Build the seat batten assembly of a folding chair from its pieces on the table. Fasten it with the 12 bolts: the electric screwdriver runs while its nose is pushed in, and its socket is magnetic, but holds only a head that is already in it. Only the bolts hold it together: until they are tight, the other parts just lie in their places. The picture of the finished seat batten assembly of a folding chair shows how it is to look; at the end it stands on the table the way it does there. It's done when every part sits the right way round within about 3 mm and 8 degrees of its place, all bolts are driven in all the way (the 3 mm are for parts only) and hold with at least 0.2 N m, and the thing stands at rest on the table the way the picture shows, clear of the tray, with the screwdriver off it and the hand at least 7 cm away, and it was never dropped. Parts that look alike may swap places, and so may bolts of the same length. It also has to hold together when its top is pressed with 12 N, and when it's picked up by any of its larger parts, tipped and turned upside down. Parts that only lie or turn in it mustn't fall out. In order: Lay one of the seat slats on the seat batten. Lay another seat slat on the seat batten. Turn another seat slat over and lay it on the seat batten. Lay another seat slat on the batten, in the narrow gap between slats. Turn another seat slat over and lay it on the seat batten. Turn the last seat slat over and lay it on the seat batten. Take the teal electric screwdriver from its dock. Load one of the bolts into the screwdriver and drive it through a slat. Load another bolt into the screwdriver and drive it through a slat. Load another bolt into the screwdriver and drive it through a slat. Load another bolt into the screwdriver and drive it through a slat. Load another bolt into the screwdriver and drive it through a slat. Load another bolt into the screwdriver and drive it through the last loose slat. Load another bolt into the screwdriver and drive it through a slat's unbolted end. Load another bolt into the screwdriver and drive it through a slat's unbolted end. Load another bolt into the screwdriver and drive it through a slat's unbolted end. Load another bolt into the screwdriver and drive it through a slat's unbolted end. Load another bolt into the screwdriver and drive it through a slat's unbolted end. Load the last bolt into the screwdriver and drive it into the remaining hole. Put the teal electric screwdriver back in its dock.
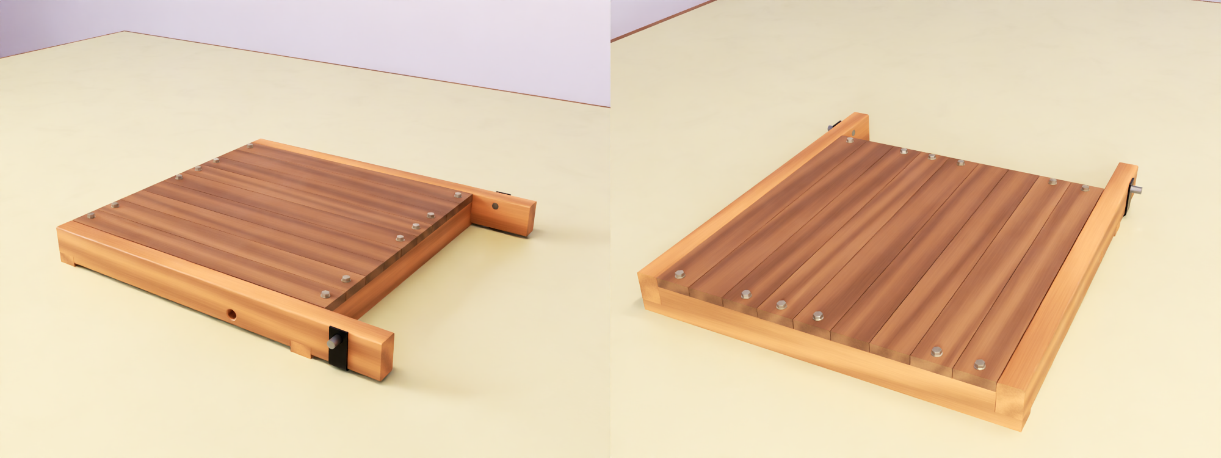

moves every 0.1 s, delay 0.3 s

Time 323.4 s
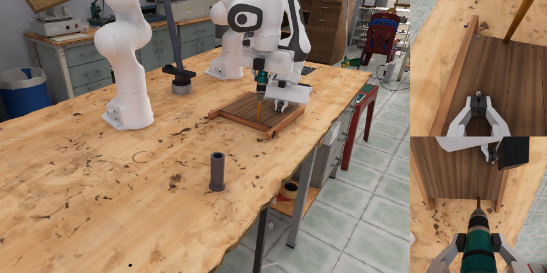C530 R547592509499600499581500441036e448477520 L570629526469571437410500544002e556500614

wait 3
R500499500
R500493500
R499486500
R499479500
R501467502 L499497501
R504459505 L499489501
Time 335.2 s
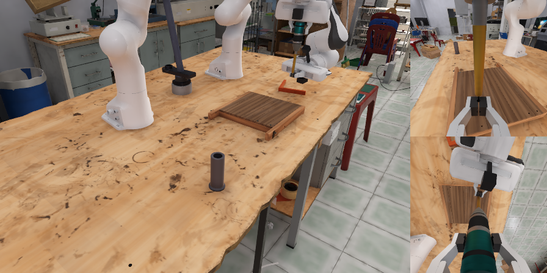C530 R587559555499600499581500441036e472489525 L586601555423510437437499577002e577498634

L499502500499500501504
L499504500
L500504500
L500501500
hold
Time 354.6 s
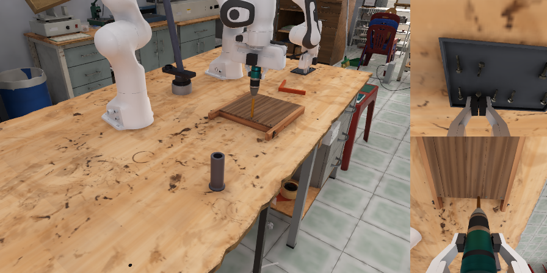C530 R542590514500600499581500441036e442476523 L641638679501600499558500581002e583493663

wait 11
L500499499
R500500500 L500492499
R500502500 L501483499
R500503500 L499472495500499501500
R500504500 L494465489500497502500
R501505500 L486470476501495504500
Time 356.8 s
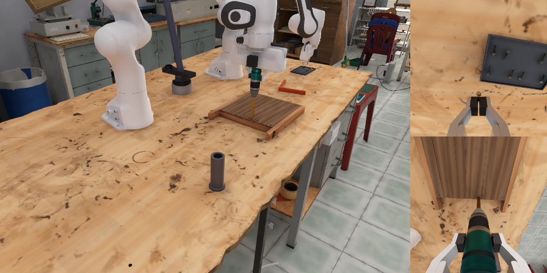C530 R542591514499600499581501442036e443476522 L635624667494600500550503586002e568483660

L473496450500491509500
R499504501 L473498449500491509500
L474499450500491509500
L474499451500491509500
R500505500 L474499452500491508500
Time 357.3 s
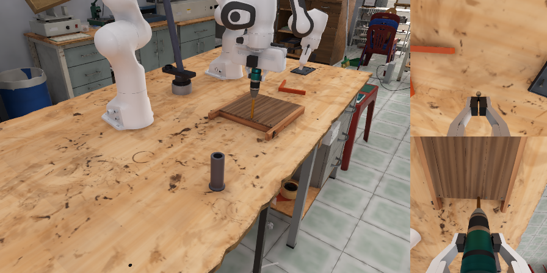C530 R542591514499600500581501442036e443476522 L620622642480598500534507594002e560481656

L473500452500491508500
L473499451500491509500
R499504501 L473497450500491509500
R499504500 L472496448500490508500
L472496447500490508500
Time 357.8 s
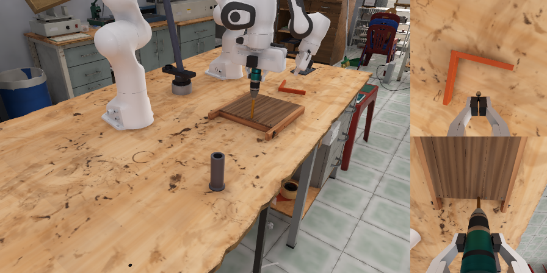C530 R542592514499600499581500442036e443476522 L607622617466594497516509598002e558481650

L471497447500491509500
L471497448500491509500e497506481
L471498449500491508500
R500505500 L472498450500490508500
L472499450499490508500
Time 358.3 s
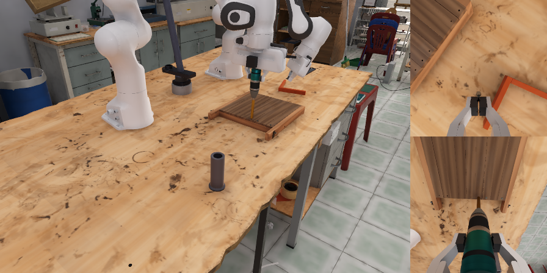C530 R542592514499600499581500442036e443476522 L592620590454588491497508600002e556483642

R499504500 L472498448499490509500
L471498448500491509500
L471498449500490508500
L471498449499490508500
R500505500 L472497449499490508500
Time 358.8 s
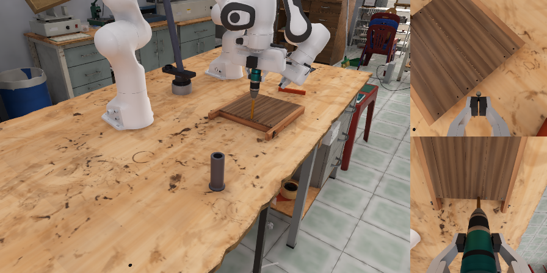C530 R542592514499600500581500442036e443476522 L578619564444581483479505598002e556487633

L475499452500491508500
L479504458500492507500
R499504500 L487514472499494505500
L495523486
L499523496
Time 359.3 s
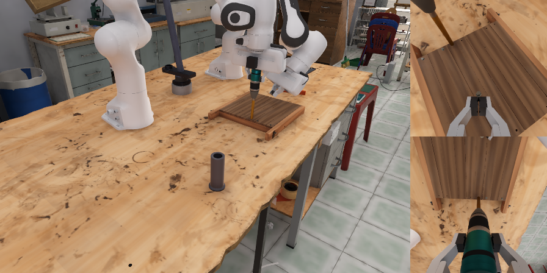C530 R542592514499600500581501442036e444476522 L563618539436573475463500593002e556493623

L500517499
L501510499
L501508500
L501505500
R500504500 L500504501
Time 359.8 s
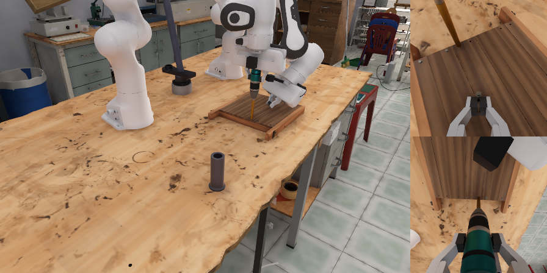C530 R542592514499600500581500442036e444476522 L561627533435571472459499591002e559500616

L499503501
L499503500
L499503500
L500503500
hold
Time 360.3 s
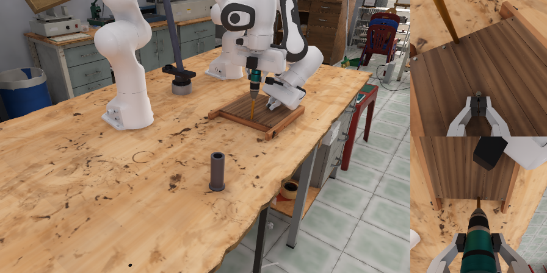C530 R542592514499600500581501442036e444476522 L561629534435571472459500591002e559501615

hold
hold
hold
hold
hold
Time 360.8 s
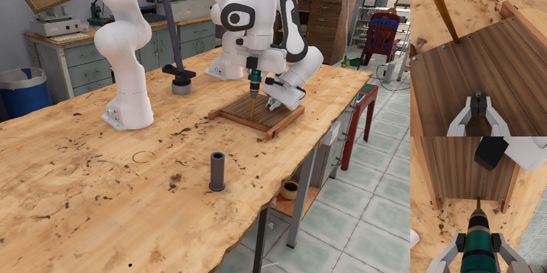C530 R542592514499600500582501442036e444476522 L561630534435571471459500591002e560502614

hold
hold
hold
hold
hold
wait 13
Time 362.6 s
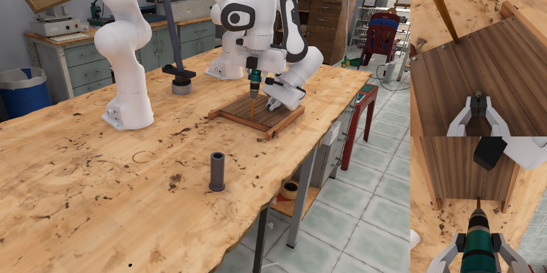C530 R542592514499600500581501442036e444476522 L561630534435571471459500591002e560502614

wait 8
R500500500
R500495500
R499488499
R499480499
R502469500 L499498500
R505460503 L499490500
R514459511 L501478501500499502500
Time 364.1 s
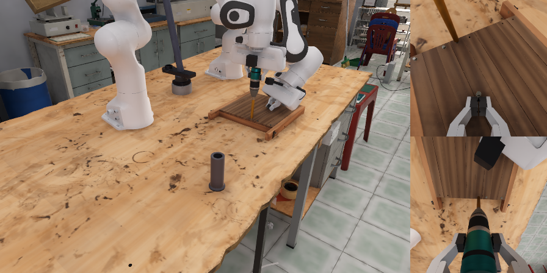C530 R541589513500600500581500442036e442476522 L561630534435571471459500591002e560502614

R524467522 L506466504499497505500
R533479531 L516468512497494510500
R538486536 L526480521495490517500
R539490538 L532491528493487522500
R538490537 L533493529489485522500e526504514
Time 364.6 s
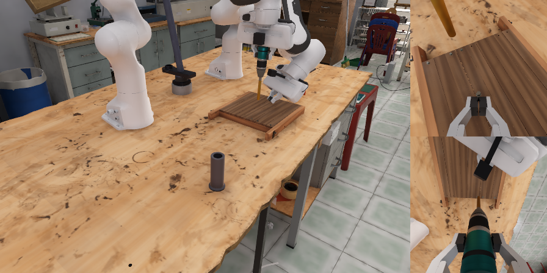C530 R549572519499600499581500441036e437475525 L562619535433568469456499590002e558497619

R537489536 L531492528487484519500
R537488538 L531493528486484516500
R537488537 L530493528485483514500
R534489534 L528493527485483512500
R530491528 L520492520487485509500
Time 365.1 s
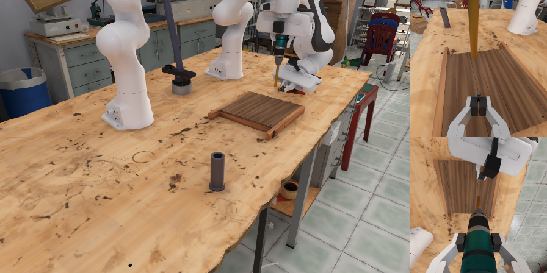C530 R568567539499600499581500441036e453479523 L577614548427536442436496577002e568496627

R525491522 L509488507490490506500
R519492516 L499487497494494504500
R513494511 L496490493
R508497507 L497496495
hold
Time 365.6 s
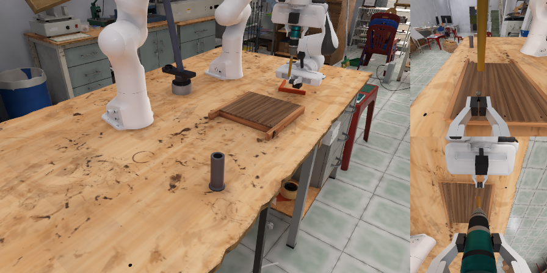C530 R584562554499600500581500441036e469487524 L587609557440511420420500560002e577497635

hold
L500500500
hold
hold
hold
hold
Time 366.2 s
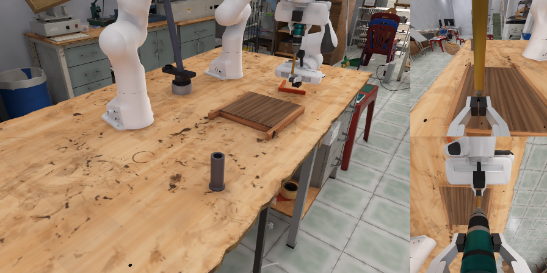C530 R587561556500600500581500441036e472489524 L586607555441509419419499559002e576496635

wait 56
L499497500
L499495500
L500493500
L500493500
L501493500
L501495501
L502497500
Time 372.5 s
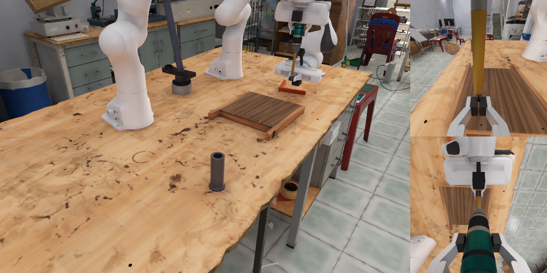C530 R587561556500600500581500441036e472489524 L585605555442509419419499559002e575495636

L503498498
L502499499
L501499502
L499499503
L498498502
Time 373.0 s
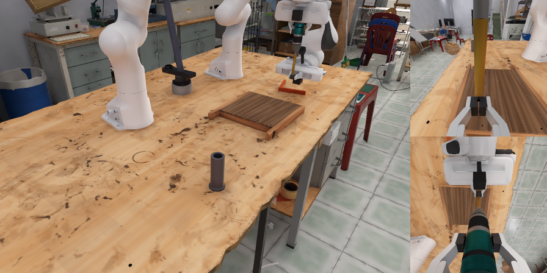C530 R587560556500600500581499441036e472489524 L586604555441510420419499559002e574494637

L497498499
L496498497
L498498496
L500499496
L502499498
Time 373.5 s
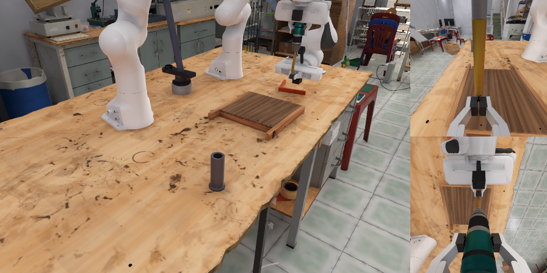C530 R586560556499600500581500441036e472489524 L586603555442510419419499559002e574494637

L503498499
L503498502
L502498503
L500498502
L499497500
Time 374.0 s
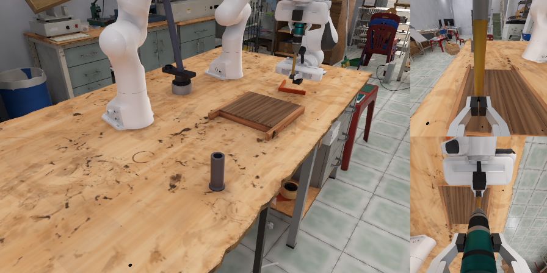C530 R587560556500600498581499441036e472489524 L586603555441510420419499559002e574494637

L499496500
L499495500
hold
L500498500
L500502501
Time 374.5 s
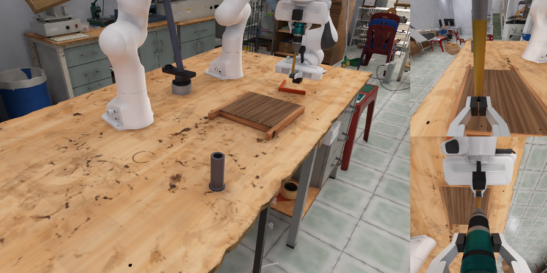C530 R587560556500600500581500441036e472489524 L586603555442510419419499559002e573493637

L501506501
hold
hold
hold
L500501501
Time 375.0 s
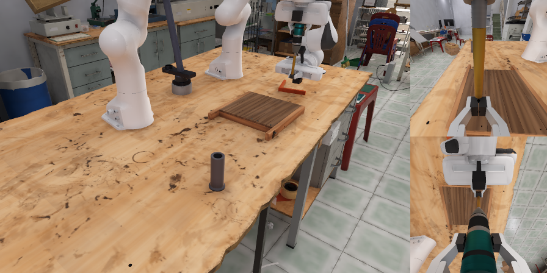C530 R587561556500600500581500441036e472489524 L586603555441509420419499559001e574494637

hold
hold
hold
hold
hold
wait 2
